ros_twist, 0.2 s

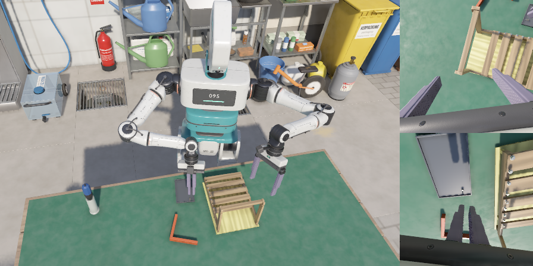R 416 -79 79, 42 6 -90, 6 99 9, 11. L 489 235 280, 29 -12 -95, -77 -62 -16, 116. Base. Camera 1306 -53 1395, -71 0 -71, -5 100 4

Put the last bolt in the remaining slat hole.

right_twist: {linear: {x: -0.022, y: -0.027, z: -0.093}, angular: {x: -0.32, y: -0.13, z: 0.33}}
right_gripper: {position: 0.011}
left_twist: {linear: {x: 0.000, y: 0.000, z: 0.000}, angular: {x: 0.00, y: 0.00, z: 0.00}}
left_gripper: {position: 0.116}
cmd_vel: {linear: {x: 0.000, y: 0.000}, angular: {z: 0.00}}
